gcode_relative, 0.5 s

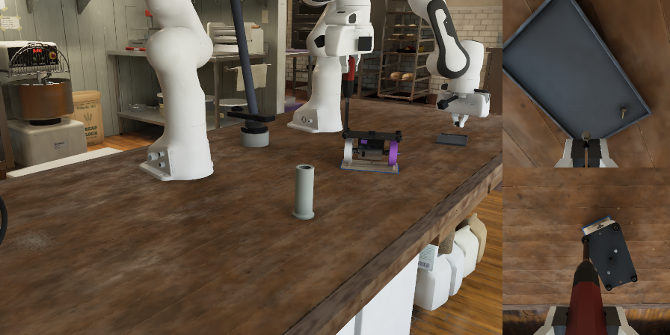R 374 -46 284, 0 1 -100, 1 100 1, 27. L 511 529 57, 1 -9 -100, -91 42 -4, 2. Camera 974 -1153 396, -62 72 -30, 76 65 0

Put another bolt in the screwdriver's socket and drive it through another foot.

T1 G91 G1 X0.9 Y-0.5 Z17.9 A0.0 B0.0 C0.0 S0.0
T2 G91 G1 X-22.6 Y-84.7 Z34.6 A-19.6 B3.1 C5.9 S3.9
